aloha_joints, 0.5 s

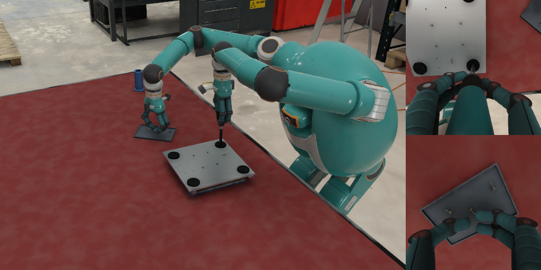R joints 84 84 -62 99 -90 81 103, 515 -361 21, 0 0 -100, -40 92 0, 7, tips 0 -12 129, 12 11 131, -12 11 131. L joints 135 22 -80 94 -73 85 0, 365 -131 157, -1 1 -100, -17 -98 -1, 22, tips 0 20 145, 12 -19 146, -12 -20 146. Torso joints 371. Base. Camera 1090 1040 913, -42 -75 -52, -88 48 2
[2.351, 0.390, -1.394, 1.646, -1.272, 1.486, 0.002, 0.17, 0.000, 0.020, 0.145, 0.012, -0.019, 0.146, -0.012, -0.020, 0.146, 1.465, 1.463, -1.078, 1.729, -1.577, 1.407, 1.790, 0.05, 0.000, -0.012, 0.129, 0.012, 0.011, 0.131, -0.012, 0.011, 0.131, 0.371, 0.000, 0.000, 0.000]

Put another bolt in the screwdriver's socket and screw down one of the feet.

[2.317, 0.381, -1.302, 1.644, -1.318, 1.577, 0.026, 0.06, 0.000, -0.013, 0.127, 0.012, 0.004, 0.136, -0.012, 0.007, 0.133, 1.489, 1.485, -1.062, 1.746, -1.564, 1.427, 1.794, 0.05, 0.000, -0.013, 0.129, 0.012, 0.011, 0.131, -0.012, 0.010, 0.131, 0.360, 0.000, 0.000, 0.000]
